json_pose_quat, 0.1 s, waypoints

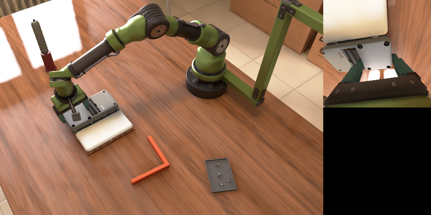R 503 -133 54, -10 -24 -97, 99 1 -10, 82. Camera 687 625 912, -39 -52 -76, -80 59 0
{"arm": {"position": [0.503, -0.133, 0.054], "rotation": [0.049, 0.695, 0.707, -0.120], "gripper": 0.082}}

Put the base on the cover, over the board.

{"arm": {"position": [0.503, -0.133, 0.046], "rotation": [0.042, 0.697, 0.705, -0.122], "gripper": 0.070}}
